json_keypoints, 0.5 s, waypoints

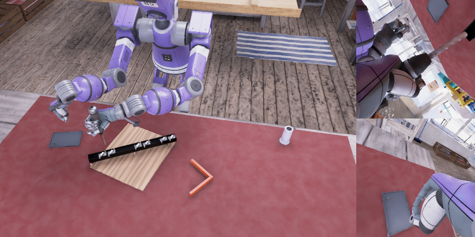R 601 -347 157, 4 6 -100, -44 -90 -7, 0, tips 18 39 107, 19 51 108, 7 45 65, -10 42 57. L 732 -149 248, 93 -33 -14, 34 93 9, 0, tips 36 -63 103, 20 -36 70, 6 -35 69, -9 -32 65. Base. Camera 1408 366 1082, -70 -16 -70, -21 98 -1
{"right": {"points": [596.9, -355.2, 276.7, 605.9, -338.5, 157.8, 597.1, -356.4, 156.3], "thumb": [17.5, 39.0, 106.9], "index": [19.1, 51.4, 108.4], "middle": [6.6, 44.9, 64.8], "ring": [-9.8, 42.3, 57.2]}, "left": {"points": [620.4, -109.4, 265.1, 735.9, -139.6, 249.0, 729.0, -158.2, 247.1], "thumb": [35.7, -63.3, 102.8], "index": [19.6, -35.8, 70.1], "middle": [5.6, -35.0, 69.1], "ring": [-9.1, -31.5, 64.5]}, "base": [0.0, 0.0, 0.000]}

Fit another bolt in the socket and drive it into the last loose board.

{"right": {"points": [580.1, -347.8, 277.4, 581.6, -325.7, 159.1, 569.4, -341.5, 157.7], "thumb": [17.6, 42.1, 105.8], "index": [20.3, 46.5, 104.4], "middle": [6.6, 45.0, 64.8], "ring": [-9.8, 41.5, 57.8]}, "left": {"points": [620.3, -109.3, 266.6, 735.6, -139.5, 249.7, 728.8, -158.2, 247.8], "thumb": [33.7, -65.9, 101.5], "index": [20.8, -44.7, 58.0], "middle": [4.6, -44.0, 59.1], "ring": [-9.3, -43.5, 52.5]}}
